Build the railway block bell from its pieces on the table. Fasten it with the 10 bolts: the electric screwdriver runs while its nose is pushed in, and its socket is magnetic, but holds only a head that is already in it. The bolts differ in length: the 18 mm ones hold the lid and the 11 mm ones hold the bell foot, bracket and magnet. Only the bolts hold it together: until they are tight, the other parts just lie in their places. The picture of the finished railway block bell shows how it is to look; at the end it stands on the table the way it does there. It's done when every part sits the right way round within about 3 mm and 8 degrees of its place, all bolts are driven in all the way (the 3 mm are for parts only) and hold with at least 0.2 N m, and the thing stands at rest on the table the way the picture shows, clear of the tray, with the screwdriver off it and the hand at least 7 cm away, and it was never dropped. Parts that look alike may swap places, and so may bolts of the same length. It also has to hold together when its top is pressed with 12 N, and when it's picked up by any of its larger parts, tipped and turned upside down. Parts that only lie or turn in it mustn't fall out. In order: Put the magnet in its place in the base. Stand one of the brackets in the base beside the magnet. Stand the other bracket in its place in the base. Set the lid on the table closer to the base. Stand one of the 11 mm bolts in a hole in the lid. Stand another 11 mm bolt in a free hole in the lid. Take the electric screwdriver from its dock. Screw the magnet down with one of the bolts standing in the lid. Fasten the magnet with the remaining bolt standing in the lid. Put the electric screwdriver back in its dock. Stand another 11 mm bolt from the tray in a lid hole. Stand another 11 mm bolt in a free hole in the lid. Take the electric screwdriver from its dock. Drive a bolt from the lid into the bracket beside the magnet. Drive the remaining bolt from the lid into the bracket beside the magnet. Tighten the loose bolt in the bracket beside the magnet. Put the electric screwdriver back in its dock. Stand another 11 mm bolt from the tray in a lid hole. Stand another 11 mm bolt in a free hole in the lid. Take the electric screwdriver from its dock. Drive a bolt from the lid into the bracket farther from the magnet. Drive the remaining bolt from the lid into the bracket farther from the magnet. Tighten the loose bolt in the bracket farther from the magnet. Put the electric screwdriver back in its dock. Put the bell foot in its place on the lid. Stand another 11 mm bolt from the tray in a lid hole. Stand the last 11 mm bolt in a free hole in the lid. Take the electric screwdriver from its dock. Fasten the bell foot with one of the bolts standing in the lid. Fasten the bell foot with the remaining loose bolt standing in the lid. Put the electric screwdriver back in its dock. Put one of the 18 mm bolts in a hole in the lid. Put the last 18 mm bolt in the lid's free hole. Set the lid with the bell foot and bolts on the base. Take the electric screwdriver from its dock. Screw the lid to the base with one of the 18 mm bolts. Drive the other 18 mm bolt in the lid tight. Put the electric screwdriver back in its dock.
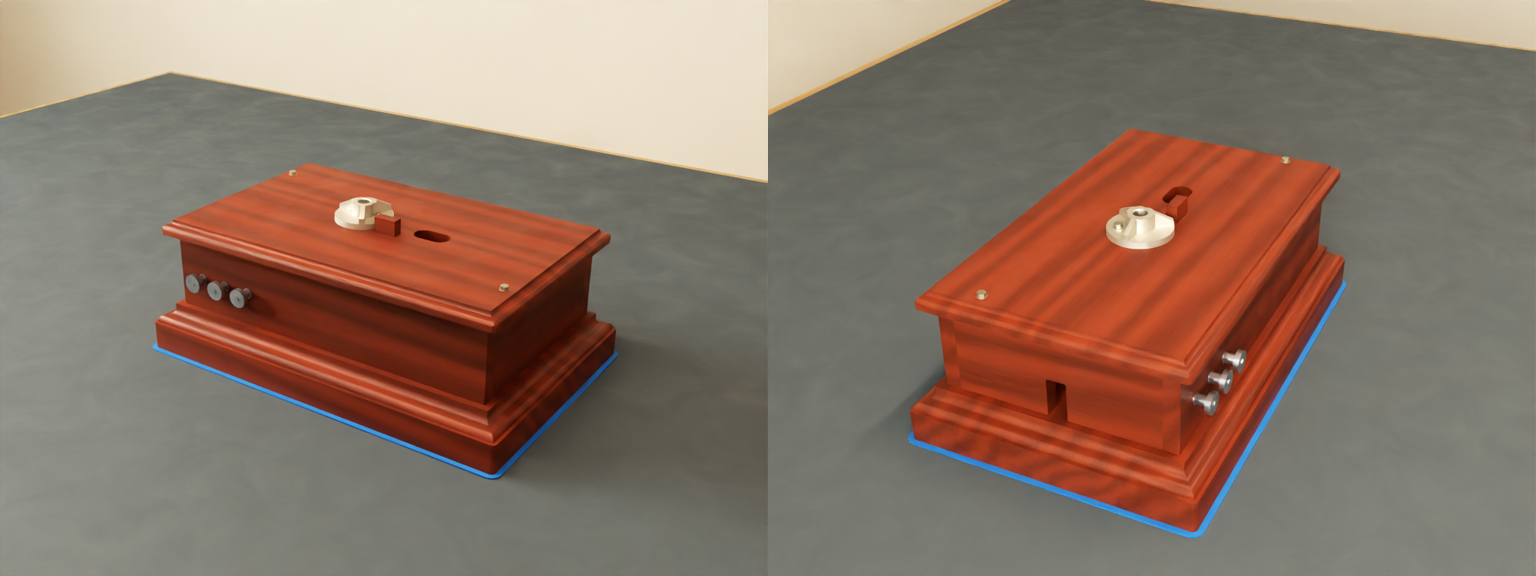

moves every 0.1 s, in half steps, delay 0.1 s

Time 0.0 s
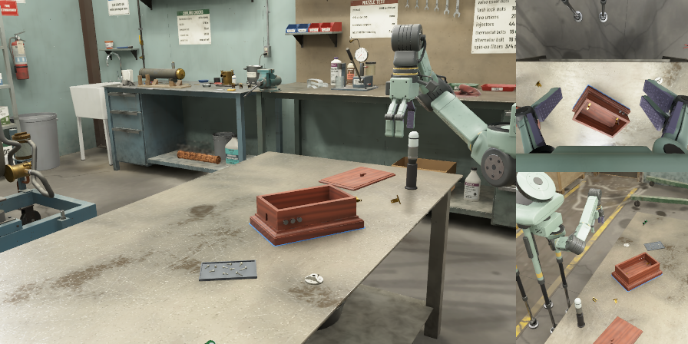C516 R600569578500600500444500417120e641551645

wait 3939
B501503500
B502507500
B504513500
B505518500
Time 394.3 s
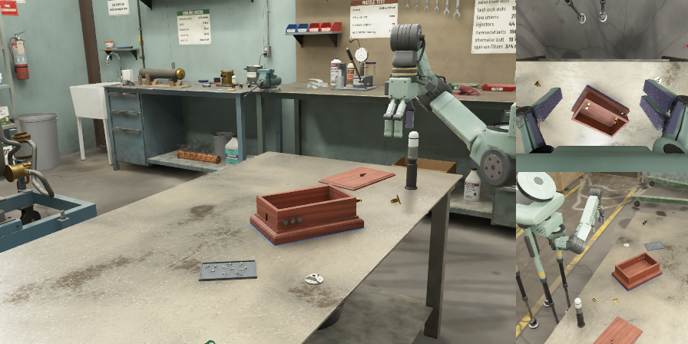C516 R598569576500600500444500417120e640551644

B506522500
B507527500
B509531500
B510534499
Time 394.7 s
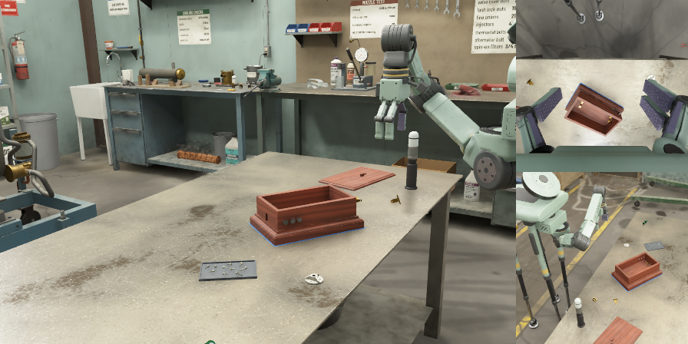C516 R590569569500600500444500417120e632551638

B511537499
B511539500
B512541500
B512542500
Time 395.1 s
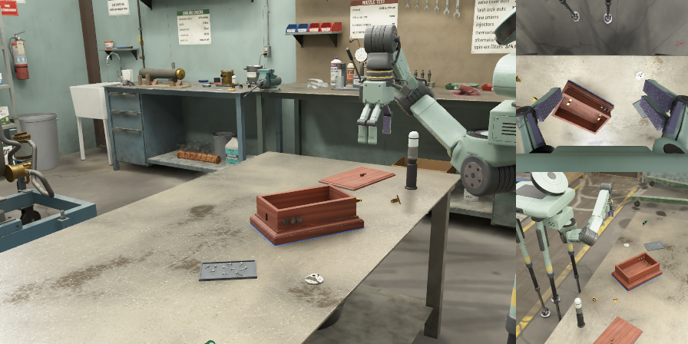C516 R577569559500600500444500417120e620551628

B513544499
B512544500
B512542500
B512540500
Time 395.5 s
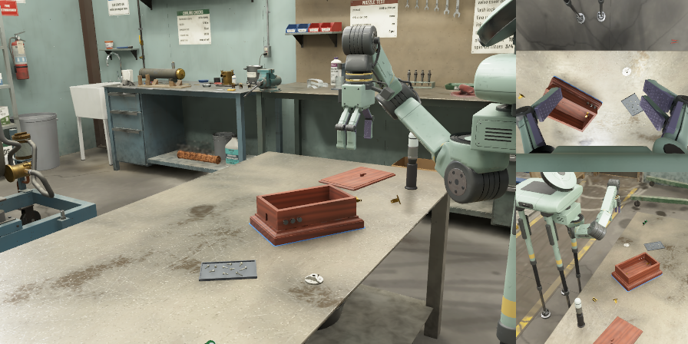C516 R562569546500600500444500417120e605551615

B511538499
B510536499
B509532500
B508529500
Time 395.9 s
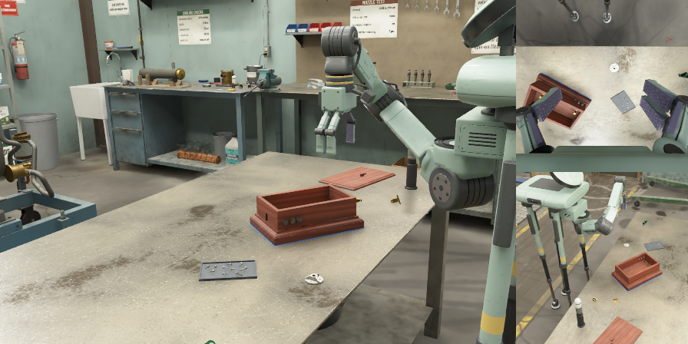C516 R549569536500600500444500417120e592551604

B507525500
B506520500
B505515500
B503510500
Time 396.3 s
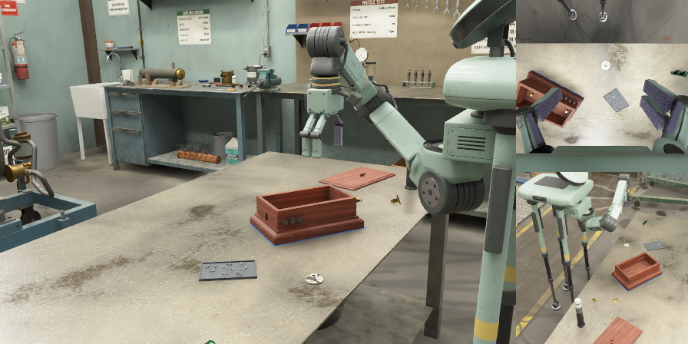C516 R541569529500600500444500417120e583551597

B501505500
hold
hold
hold
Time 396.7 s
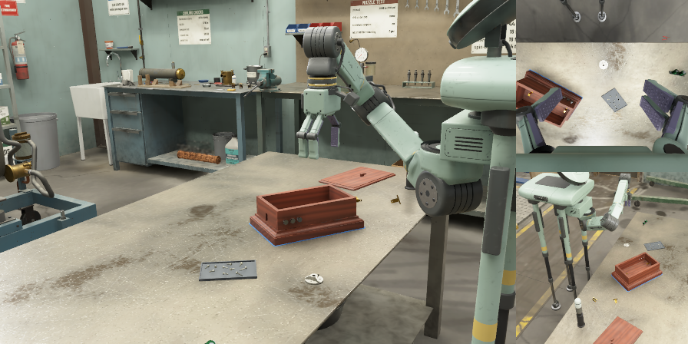C516 R540569528500600500444500417120e581551595

hold
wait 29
R499502497
R493508491
R484518481503502503495
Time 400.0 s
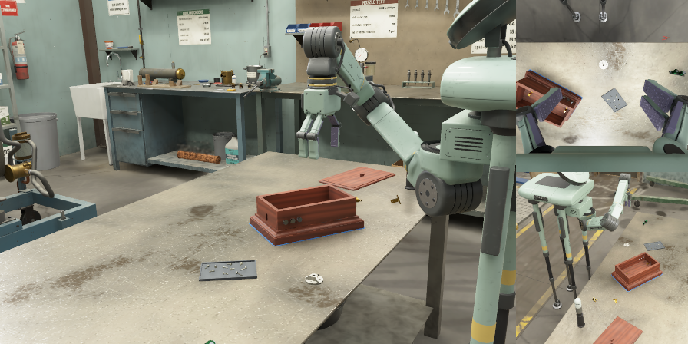C516 R539569528500600500444500417120e581551595

R472532468505502504500
R460544453506502507490
R453552443505504508500
R449556437507504509493
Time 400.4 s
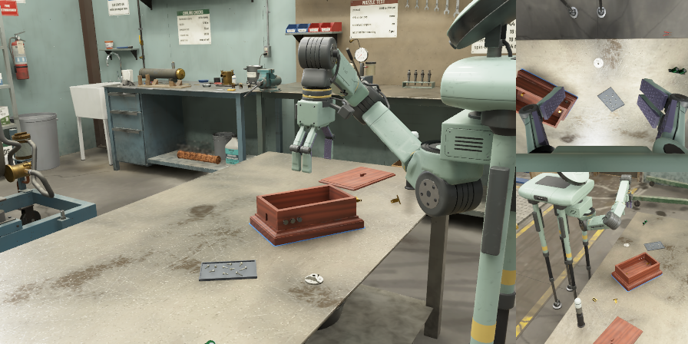C516 R534576521497600503443501418110e575550592

R446558434507504509500
R443562431507504509493e435494451
R443562431506504511500e426510448
R443562431505504510494e416530446
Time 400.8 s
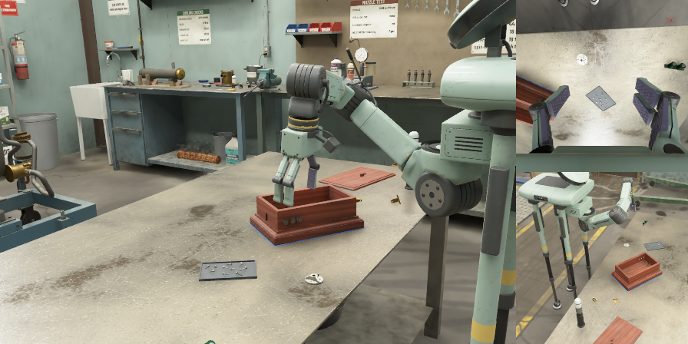C516 R522588507492599510440503420099e562547582

R443562431505504510500
R444562429506504511494
R447558432506504511500e443510431
R446556434506504511494e441530432
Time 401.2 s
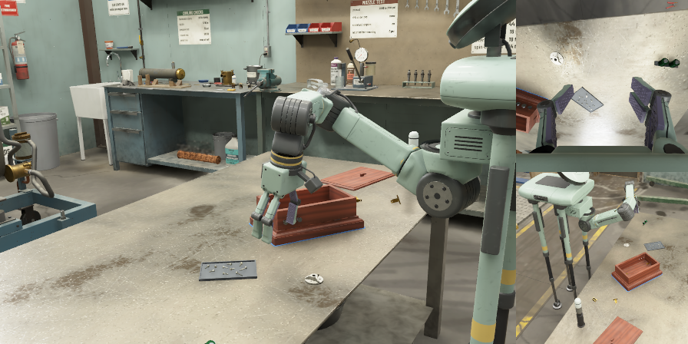C516 R510602492486598516437503422087e546550568

R442560433506504511500
R444564429506504511496
R444562429506504511500
R444562429505504510500
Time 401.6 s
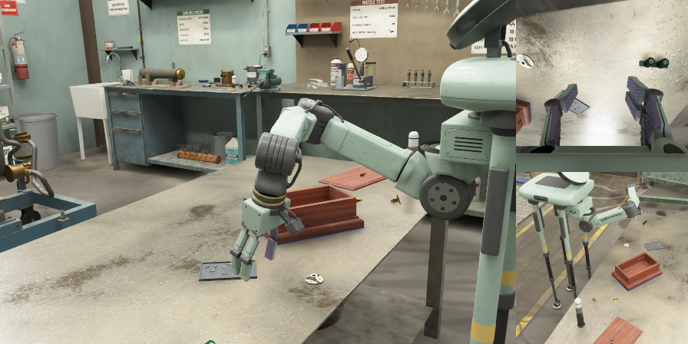C516 R497617475479595523434503425078e532557546

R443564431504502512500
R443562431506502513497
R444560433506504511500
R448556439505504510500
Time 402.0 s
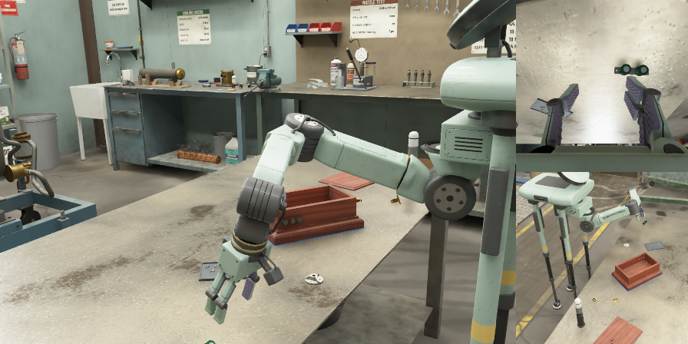C516 R486628462474593527432502427074e526562532

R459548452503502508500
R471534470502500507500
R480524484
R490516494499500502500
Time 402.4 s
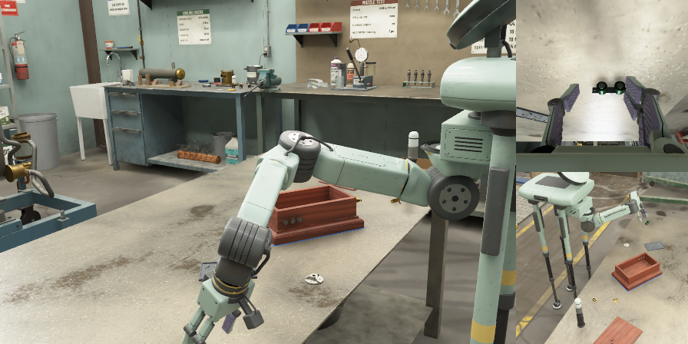C516 R477639452470590531430501428075e523569518

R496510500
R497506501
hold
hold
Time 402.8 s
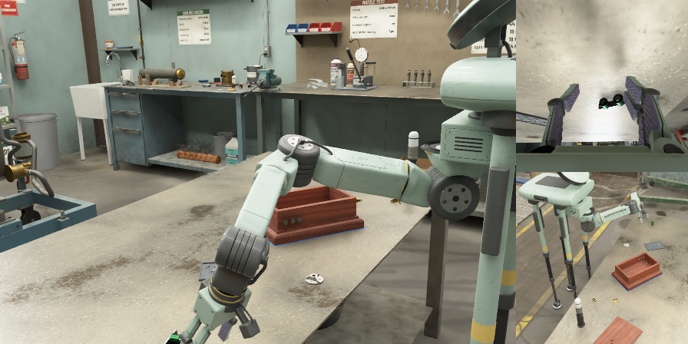C516 R476641451469590531430501428075e523571517

hold
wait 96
R500498500
hold
R503494499499502502500
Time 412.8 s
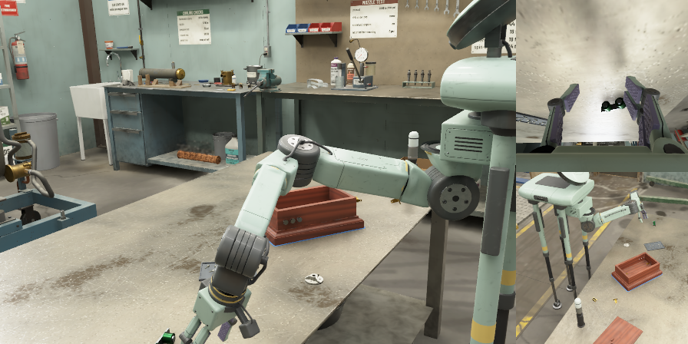C516 R476641451469590531430501428075e523571517

R503490499499506504500
R501486498495514509505
R496484500486528518500
R492480503480544529505
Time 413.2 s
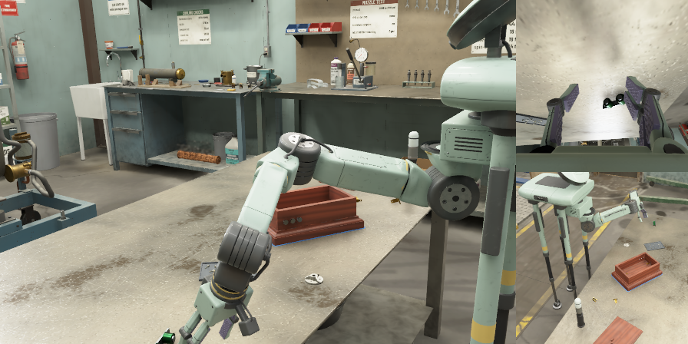C516 R476639451467589530425495434079e523570517

R489480506473558537500
R484482509466566543503
R478488513461568545500e499502525
R478492513457566544503
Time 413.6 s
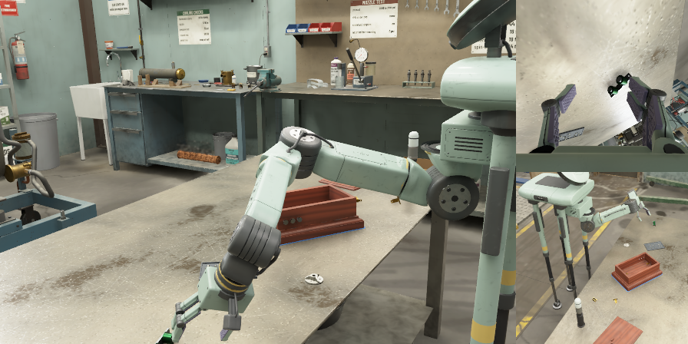C516 R473635452455584529411461476084e524567520

R478496513456566543500
R478498513454564542503
R475502516449564544500
R474504518444564545503
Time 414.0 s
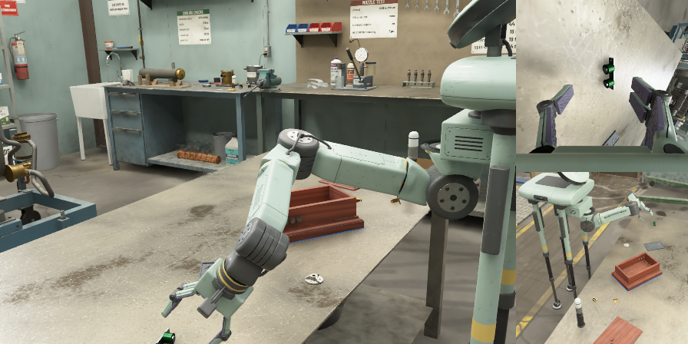C516 R468634455442577526431436535091e524569525

R477506515443560542500
R478508513443558542500
R478512513441556542500
R478516513439552541503
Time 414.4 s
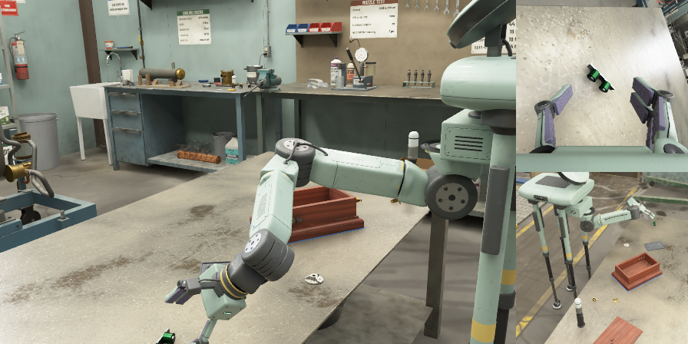C516 R462636459428566524485452586095e522578531

R481518510440546539500
R484518507446542535500
R486518508455532528500e500538506
R489518506469522520500e499510502
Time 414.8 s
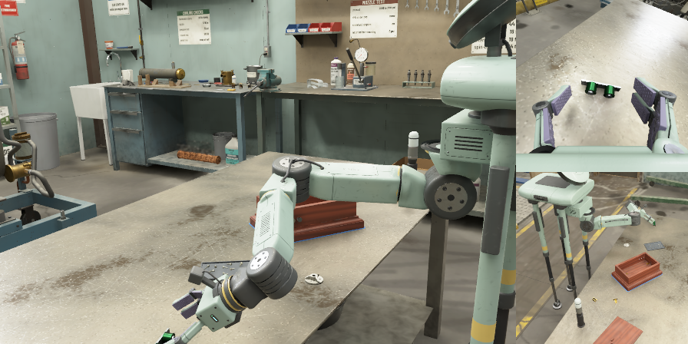C516 R459639461421557523519487597098e522587534

R490512505482512512500
R491504501
R497508503
R497502503500500500500
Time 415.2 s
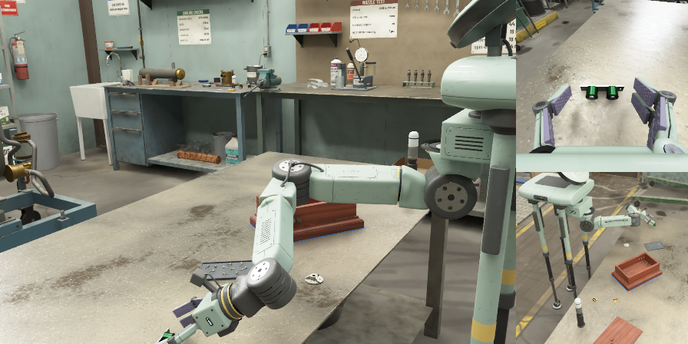C516 R457642461418553523527500596098e522589534

hold
hold
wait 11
R498502499
R493504502
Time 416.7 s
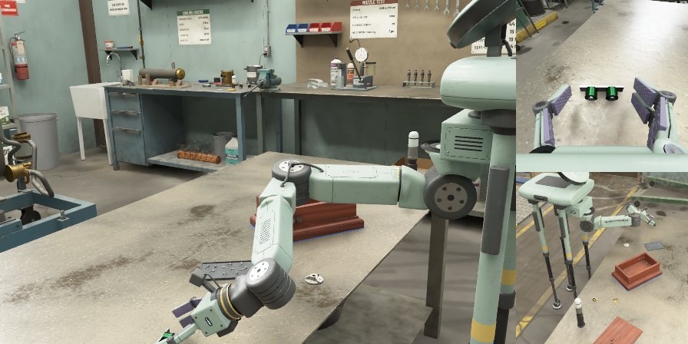C516 R457642462418553523527500596098e522589534

R488508504
R481512505
R476514506
R481510505
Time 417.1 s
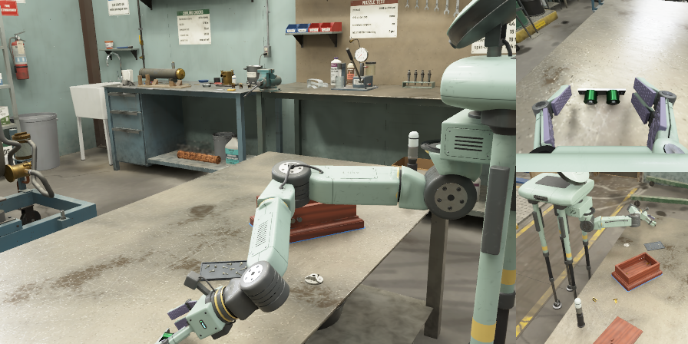C516 R453644463419553523527500596098e522590534

R490506503
hold
R500500500
R500500500500500500460
R500500500500500500460
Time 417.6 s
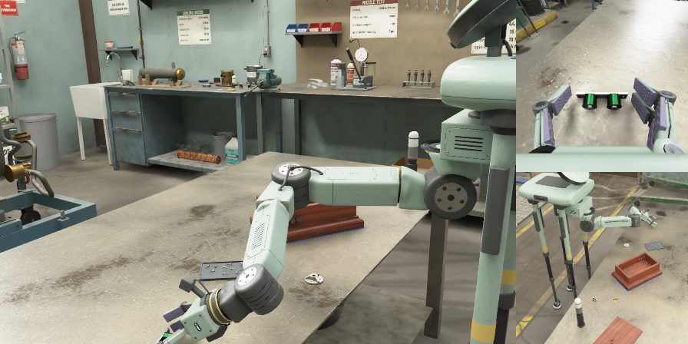C516 R451645463419553523527500596098e522591534

R500500500500500500460
R500500500500500500460
R500500500500500500460
R500500500500500500490
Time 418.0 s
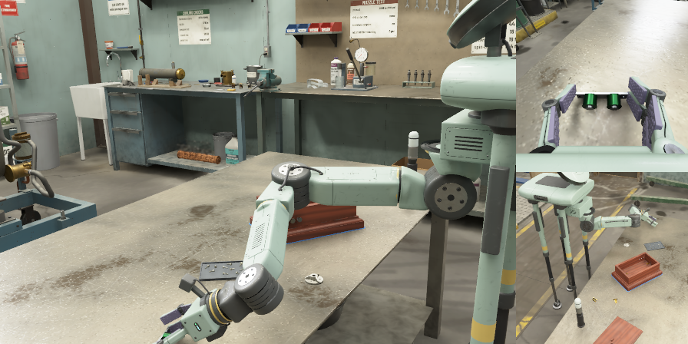C516 R451645463419553523527500596084e522591534

R500500500500500500490
R500500500500500500490
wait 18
R500496500
R500494500
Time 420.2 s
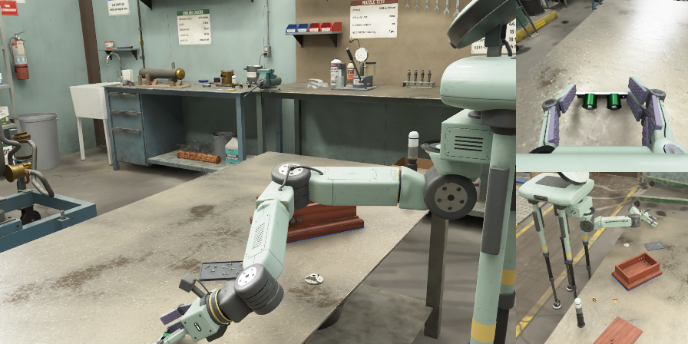C516 R451645463419553523527500596083e522591534

R501488503499500497500
R503482503498500495500
R505478508496500488500
R507482516493500478500
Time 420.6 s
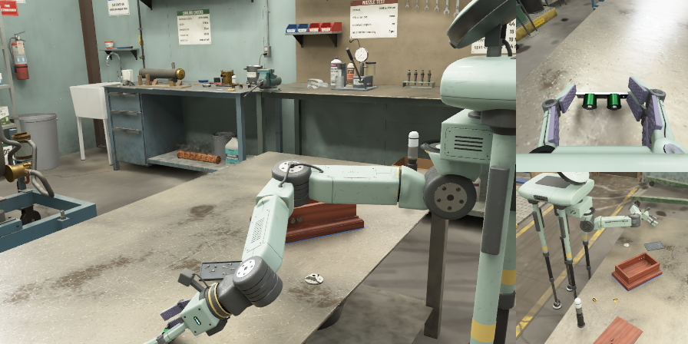C516 R452642464421557522527500596083e522589536

R511490526489502468500
R516498532486502458500
R519502535485502451500
R520504536483502450500
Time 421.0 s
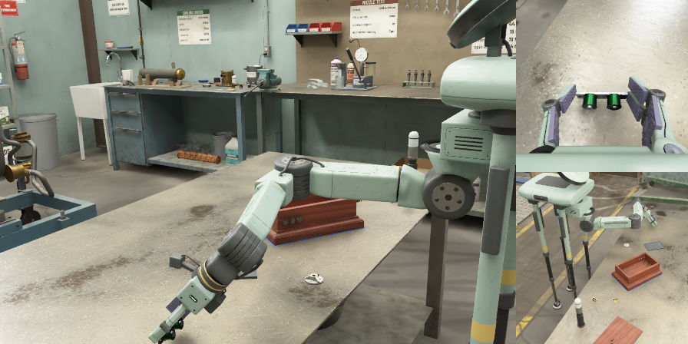C516 R455640469438577517528501596083e523588542

R521506534485502451500
R520506536483502449500
R520504536484502447500
R520502536483502449500
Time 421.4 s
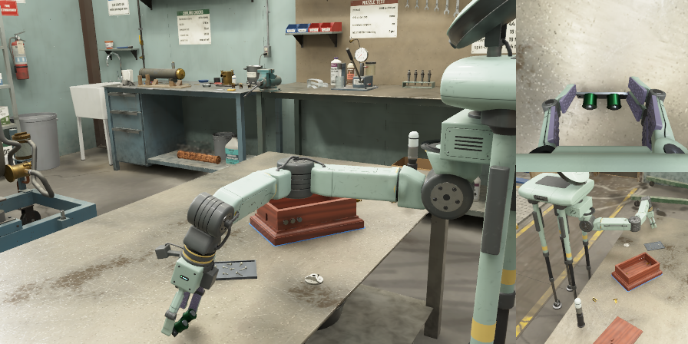C516 R459642477471595508530502595083e525590548

R519506533486502452500
R516510530488502459500
R512512520491500469500
R509514514495500479500
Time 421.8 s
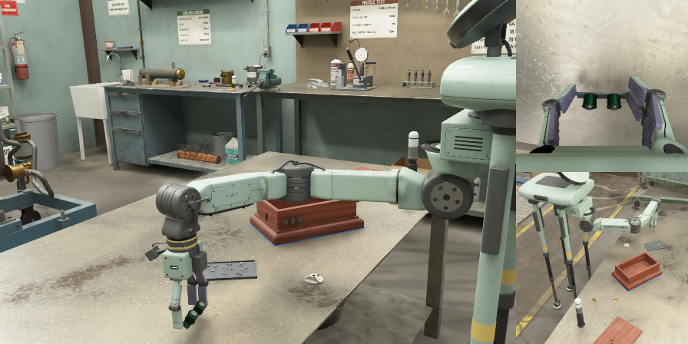C516 R463643484504600497532501595083e525593548

R505516508498500489500
R500516504
R499512502
R500508500
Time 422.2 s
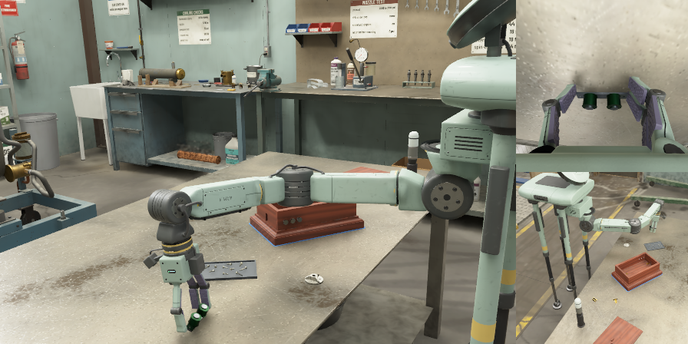C516 R464647485512599495531501595083e524596547

hold
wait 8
R500500500
R500502500
hold
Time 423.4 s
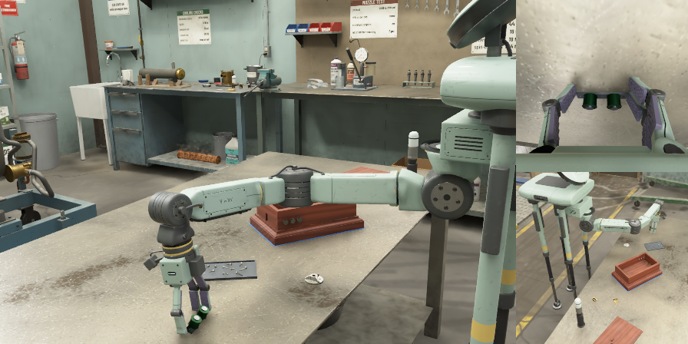C516 R464647485511599495531501595083e525596547

R500502500500500500514
hold
R500500500
hold
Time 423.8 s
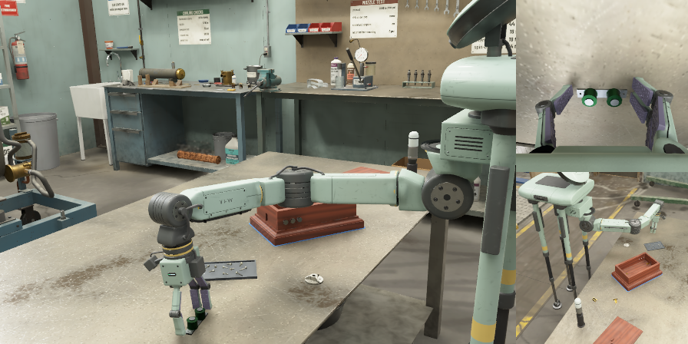C516 R464648485511599496531501595098e525596547

hold
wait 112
R499496502
R497490501500500500503
R498480499
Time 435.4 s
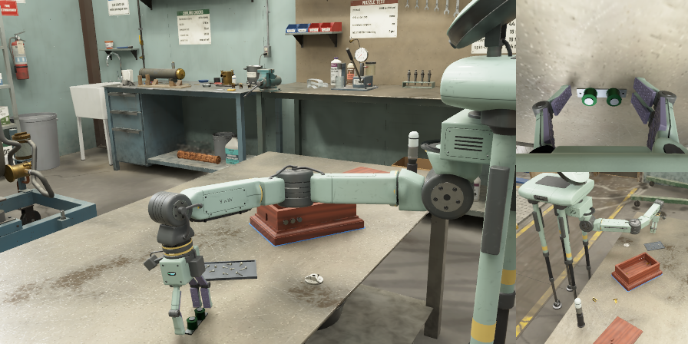C516 R464647485512599496531501595098e525596547

R501474498501500503489
R503470499502500505500
R504470500503500508477
R510478497505500510500
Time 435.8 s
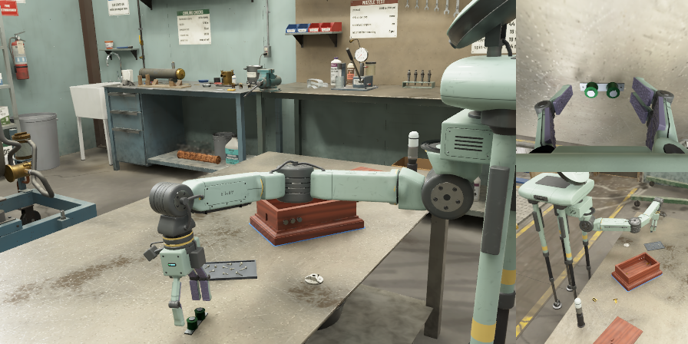C516 R464642485509600497532500595090e525593547

R510486495505502510489
R510496495503500510500
R507502498502500507500
R504506500
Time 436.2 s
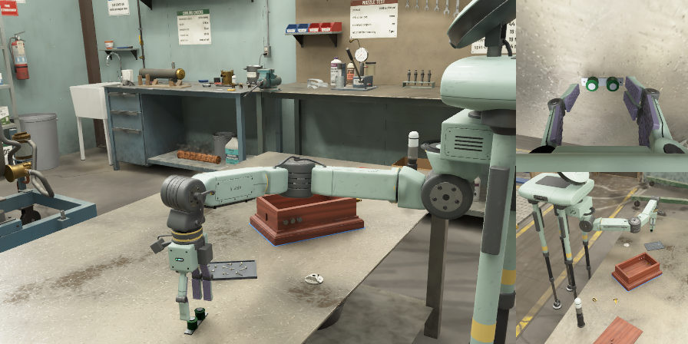C516 R466639484501600499532500595074e526591550

R503508499502500501500
R500508500
R500506500
hold
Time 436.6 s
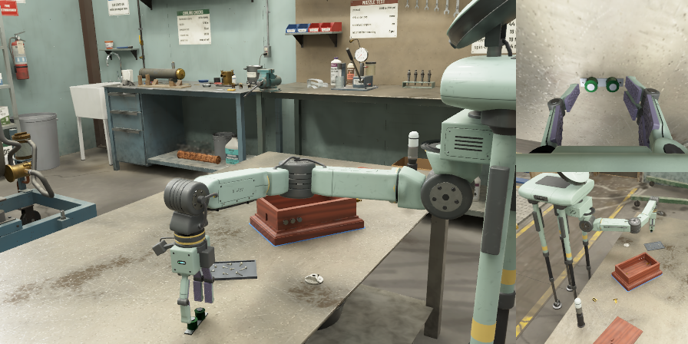C516 R466641484500600500532500595074e526591551

hold
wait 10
R500506500
R500512500
R500518500
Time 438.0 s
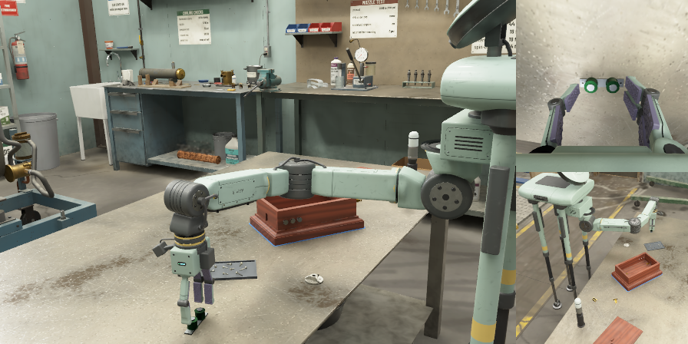C516 R466642484500600500532500595074e526592551

R500522500
R500518500
R500510500
hold
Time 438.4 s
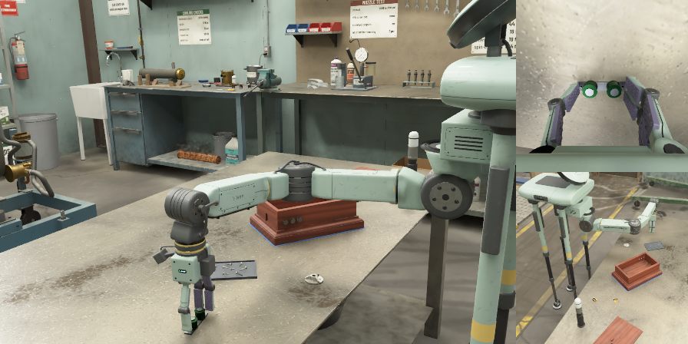C516 R466645484500600500532500595074e526594551

hold
R500500500500500500460
R500500500500500500460
R500500500500500500460
R500500500500500500460
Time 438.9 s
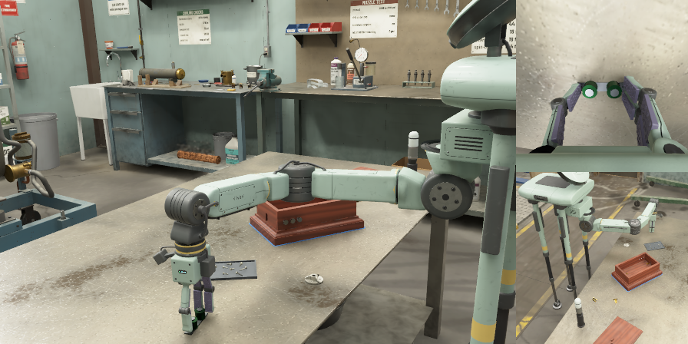C516 R466646484500600500532500595065e526594551

R500500500500500500460
R500500500500500500490
R500500500500500500490
R500500500500500500490
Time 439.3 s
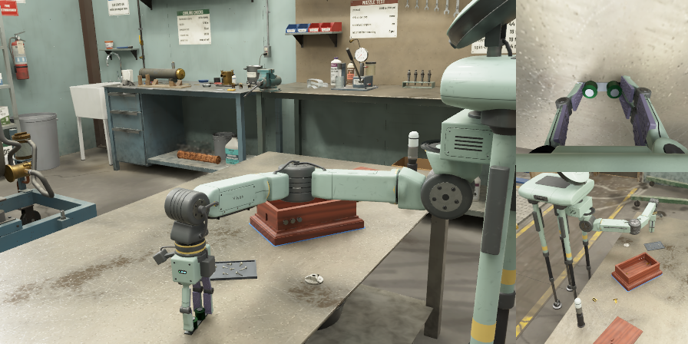C516 R466646484500600500532500595060e526594551

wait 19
R500498500
R500496500
R503486503500504500500
R505474508500508500500
R513462522500518500500
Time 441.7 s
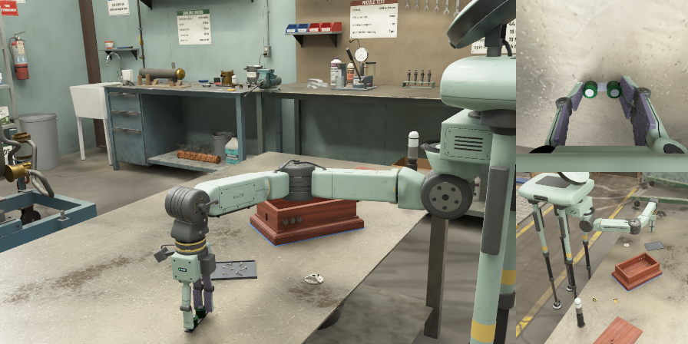C516 R467644485500600500534500594059e526593552

R523454541500530500500
R533452558500540500500
R544454570500546500500e538458573
R549460579501548498500
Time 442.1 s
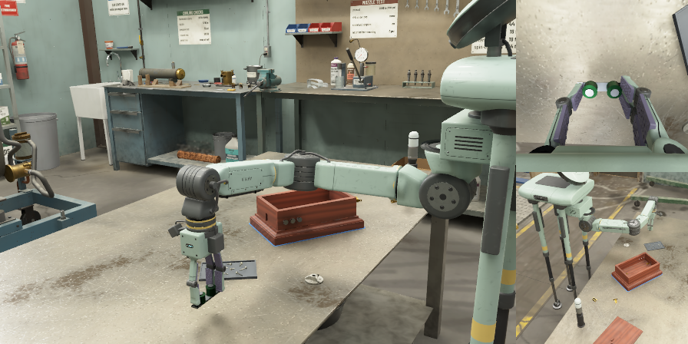C516 R474633497499600500559500581059e532587564

R553464585499544497500e555464579
R553470589499542497500e566454579
R553470591501542498500
R555472590501540498500
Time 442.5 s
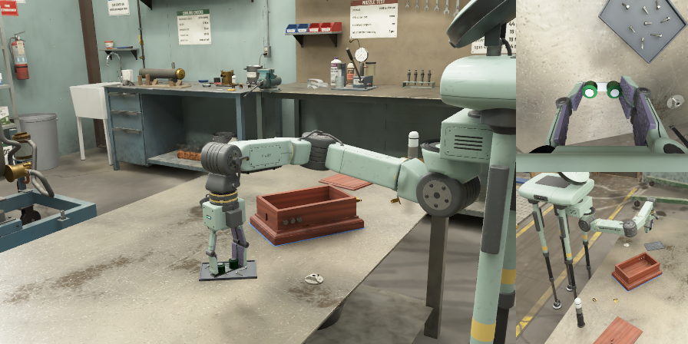C516 R485626515499600500582500557059e546578581

R555476592501540498500
R554478594501540498500
R556478593501538498500
R557480591500536500500
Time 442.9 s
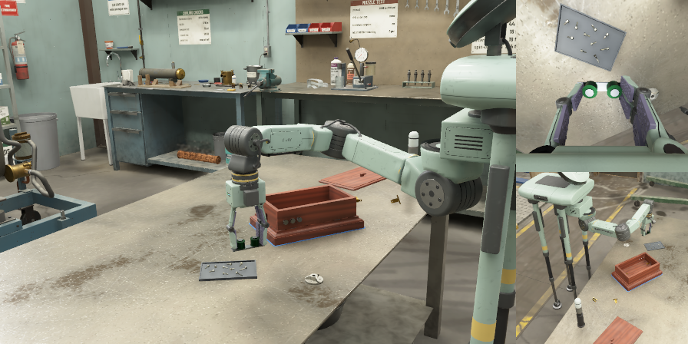C516 R495622533500600500594500535059e558576592

R558482593500538500500e599472545
R555482592499538497500e600460534
R556480594499538497500
R555484590500536500500
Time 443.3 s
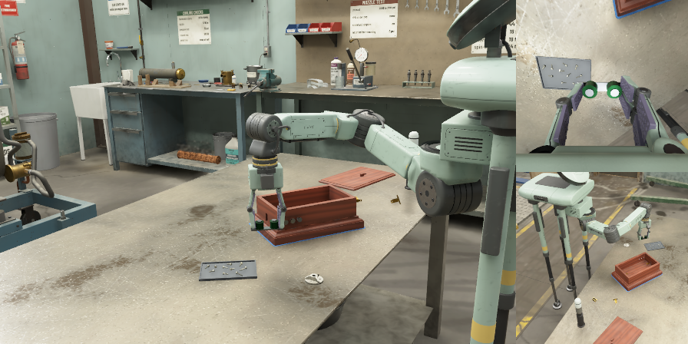C516 R507618553500600500600500507059e579570602

R556488588500536500500
R556488588501536498500
R555488592501538498500
R554490594501538498500e583504506
